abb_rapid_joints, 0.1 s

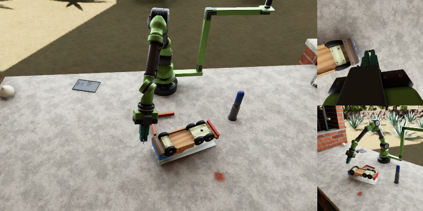R joints 16 20 1 108 -9 29 -33, 477 -131 896, 44 -13 -89, 17 -96 22, 6. Camera 1060 -115 1685, -70 6 -71, 7 100 1
MoveAbsJ [15.9,20.0,1.0,107.9,-9.5,28.6,-33.1], vmax, fine, tool0;
g_MoveTo 6.2;

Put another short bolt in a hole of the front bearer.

MoveAbsJ [13.9,19.1,4.2,107.3,-6.3,32.9,-31.5], vmax, fine, tool0;
g_MoveTo 0.0;
